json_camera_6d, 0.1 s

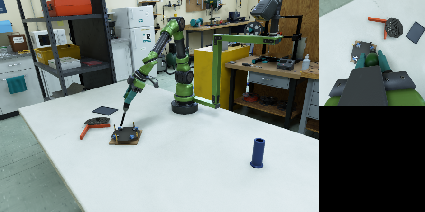R -158 -37 1133, -53 78 34, -25 -53 81, 36. Camera 590, -6 -92 -38
{"arm": {"position": [-0.158, -0.037, 1.133], "rotation": [-0.810, -0.339, -0.478, -0.255, -0.531, 0.808], "gripper": 0.036}}

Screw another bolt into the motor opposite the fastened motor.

{"arm": {"position": [-0.187, -0.052, 1.146], "rotation": [-0.839, -0.342, -0.423, -0.225, -0.491, 0.842], "gripper": 0.000}}
